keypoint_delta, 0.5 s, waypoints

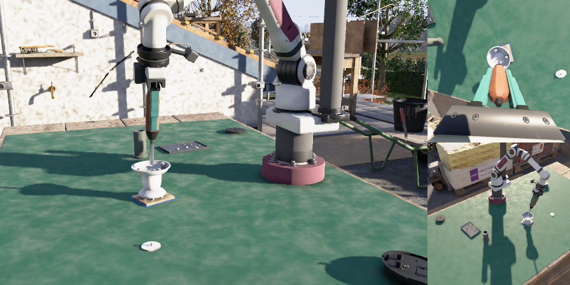R -138 196 985, -10 96 28, 26 29 -92, 28. Camera 391, 0 24 97, 100 1 0

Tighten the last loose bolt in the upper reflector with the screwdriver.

R484488559531524408513496458
